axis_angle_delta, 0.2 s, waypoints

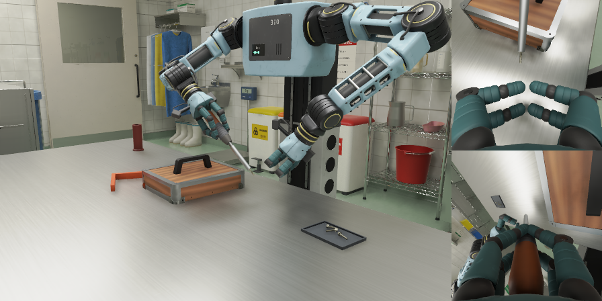R 391 82 174, -17 71 -69, -35 -70 -63, 0, tips 20 -3 129, 19 7 130, -19 5 130, -19 -6 130. L 338 243 72, 21 -57 -79, -94 -34 0, 4, tips 19 11 107, 19 -10 106, -19 -9 106, -19 9 106. Base. Camera 1092 961 366, -62 -76 -22, -77 63 -1

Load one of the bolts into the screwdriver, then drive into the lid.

right position: 2.5 -2.8 1.3; rotation: -0.28 -0.92 -0.27 14.8; thumb: -0.2 2.2 -1.5; index: 0.0 -3.4 -2.5; middle: 0.0 -3.2 -2.5; ring: 0.0 3.2 -2.4
left position: 0.8 5.2 -0.6; rotation: 0.94 0.32 -0.09 6.6; gripper: 0.9; thumb: 0.0 0.2 0.2; index: 0.0 -0.3 0.3; middle: 0.0 -0.4 0.3; ring: 0.0 0.4 0.3
base: 0.0 0.0 0.0
